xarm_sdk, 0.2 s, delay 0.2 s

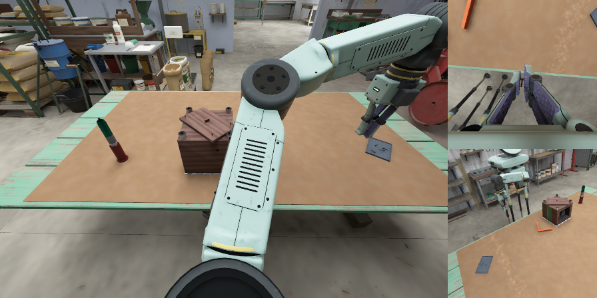R 641 -409 271, 1 0 -100, 7 -100 0, 6. Base. Head 0 43. Camera 239 0 564, 73 0 -68, 0 -100 0
arm.set_servo_cartesian([641.4, -408.6, 271.1, -179.9, -0.3, 4.2])
arm.set_gripper_position(42)
base.move(0.0, 0.0, 0.0)
head.move(0.3, 43.0)

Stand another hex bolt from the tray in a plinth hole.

arm.set_servo_cartesian([651.7, -396.4, 273.9, -179.9, -0.8, 0.6])
arm.set_gripper_position(27)
base.move(0.2, -0.2, 0.0)
